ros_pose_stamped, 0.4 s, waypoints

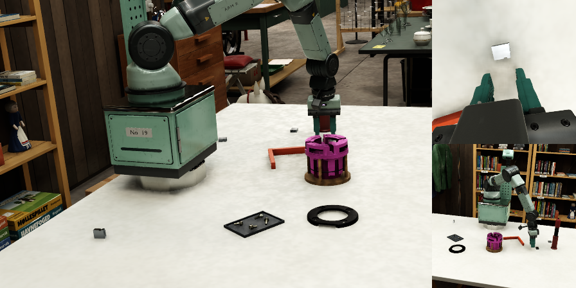R 345 360 34, -2 10 -99, 98 22 0, 36. Camera 847 -1475 603, -41 86 -29, 91 40 -8
pose: {position: {x: 0.3445, y: 0.3596, z: 0.0340}, orientation: {x: -0.626, y: -0.778, z: -0.032, w: 0.040}}
gripper: {position: 0.0361}

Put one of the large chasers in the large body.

pose: {position: {x: 0.3423, y: 0.3703, z: 0.0207}, orientation: {x: -0.629, y: -0.776, z: -0.032, w: 0.040}}
